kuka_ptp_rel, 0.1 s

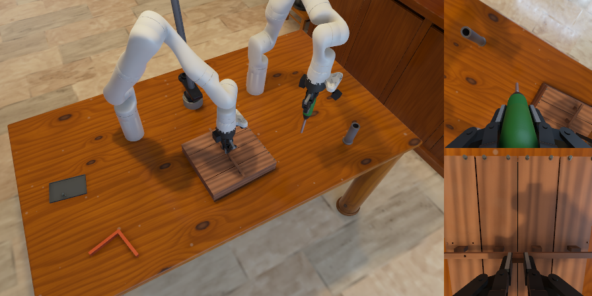R joints 32 34 -16 101 12 46 40, 392 -17 871, 1 1 -100, 100 6 1, 17. L joints -9 17 -21 88 7 75 -42, 480 290 1063, 1 1 -100, 50 -86 -1, 37. Camera 1078 -391 1966, -51 27 -82, 45 89 1

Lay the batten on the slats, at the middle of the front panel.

R: PTP_REL {A1 0.36, A2 0.33, A3 0.07, A4 -0.28, A5 0.07, A6 -0.04, A7 -0.31}
R: GRIP(0.0)
L: GRIP(0.0)
